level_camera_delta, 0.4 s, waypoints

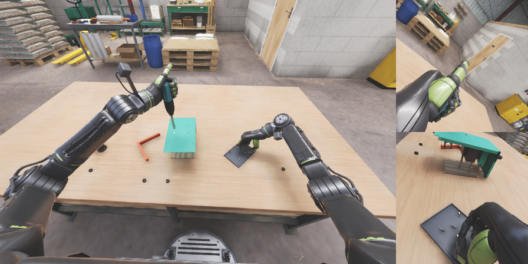R 235 580 402, -15 94 -31, -90 0 44, 0, tips 18 39 106, 20 51 107, 7 45 66, -10 42 60, -22 40 54. L -49 247 463, 96 9 27, 27 -3 -96, 0, tips 65 -96 80, 22 -36 67, 5 -34 71, -11 -35 73, -28 -41 77. Base. Head 2 47. Camera 1365, 0 73 68, 100 0 0

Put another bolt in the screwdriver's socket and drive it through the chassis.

R469454495468528522500t500502499i500497498m500499499r500500500l501500499 L500499500500500501500t500500500i500498495m500497494r500499496l500500499 B500500500
